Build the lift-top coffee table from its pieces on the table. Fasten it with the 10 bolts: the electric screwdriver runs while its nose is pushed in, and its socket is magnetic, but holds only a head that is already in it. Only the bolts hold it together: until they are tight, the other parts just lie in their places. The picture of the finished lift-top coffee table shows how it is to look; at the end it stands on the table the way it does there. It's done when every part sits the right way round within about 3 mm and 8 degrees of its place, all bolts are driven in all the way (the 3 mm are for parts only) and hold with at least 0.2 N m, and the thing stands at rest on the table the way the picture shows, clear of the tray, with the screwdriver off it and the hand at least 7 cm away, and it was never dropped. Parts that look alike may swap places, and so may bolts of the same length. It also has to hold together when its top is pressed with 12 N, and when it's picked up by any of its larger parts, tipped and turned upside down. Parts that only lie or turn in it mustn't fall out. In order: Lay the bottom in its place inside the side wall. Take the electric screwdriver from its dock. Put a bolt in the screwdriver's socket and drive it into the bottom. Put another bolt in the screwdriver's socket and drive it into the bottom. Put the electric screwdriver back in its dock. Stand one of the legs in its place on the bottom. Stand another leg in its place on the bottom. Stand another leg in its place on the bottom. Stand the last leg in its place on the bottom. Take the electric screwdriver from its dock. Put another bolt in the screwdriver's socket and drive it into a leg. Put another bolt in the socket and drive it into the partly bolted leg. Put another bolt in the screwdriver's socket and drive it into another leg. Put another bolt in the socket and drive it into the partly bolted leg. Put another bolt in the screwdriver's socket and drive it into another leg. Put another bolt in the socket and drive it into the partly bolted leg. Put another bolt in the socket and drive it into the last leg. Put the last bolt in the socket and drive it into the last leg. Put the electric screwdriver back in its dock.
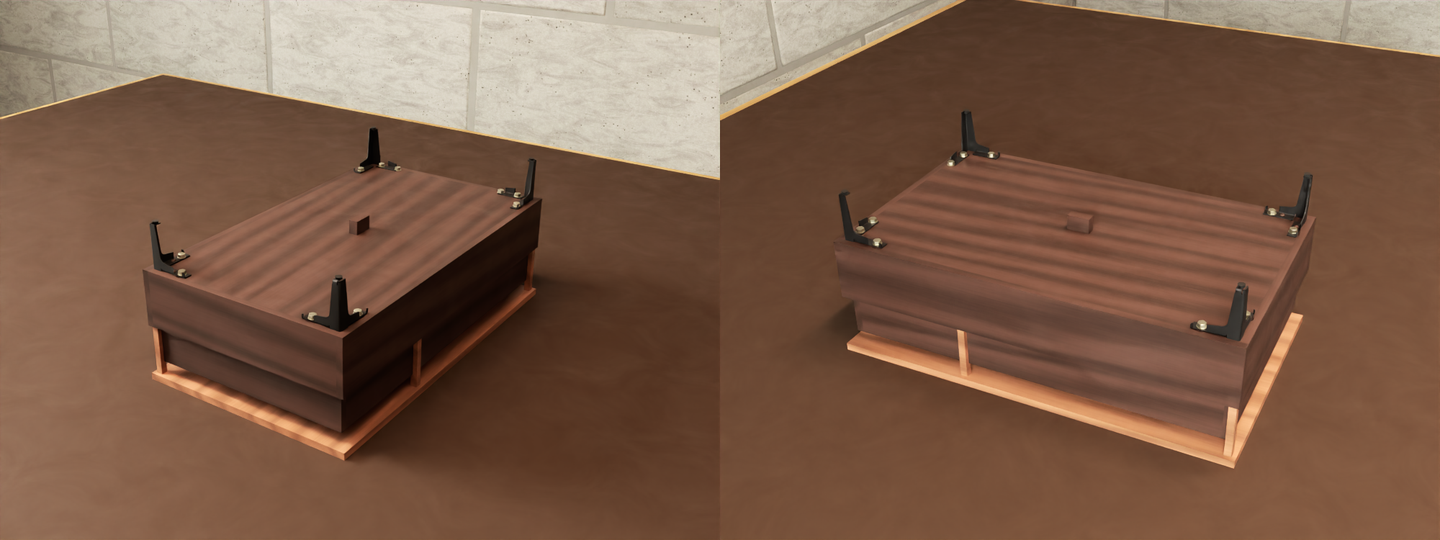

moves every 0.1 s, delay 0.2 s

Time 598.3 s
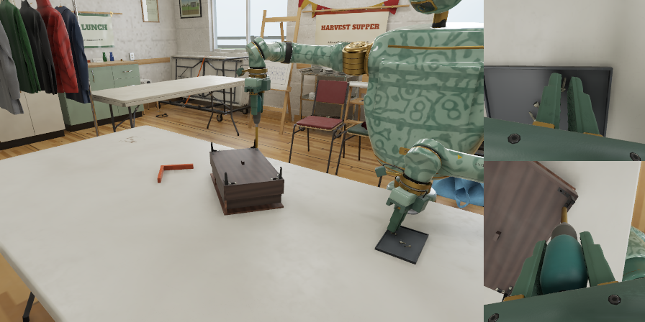C521 R516567543498600500551501586034e550517607 L602623435484598510579507561009e682577422

R501503500 L499504502
R501504500 L500505501
R501504500 L500505501
R501505501 L500504501
L500502500
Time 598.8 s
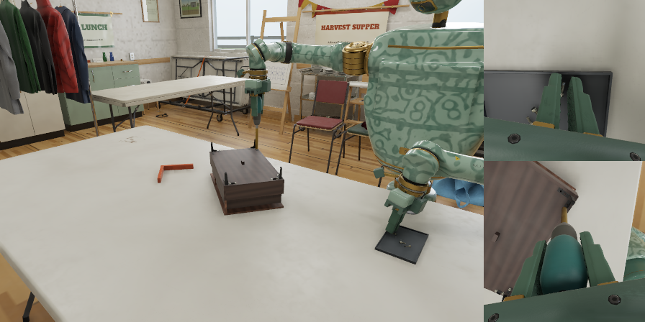C521 R516569543498600500551501586034e550517607 L601625436484598510579507561009e682578423

R501504500 L500501500
hold
hold
R500503500 L500501500500500499503
L500501500500500499503
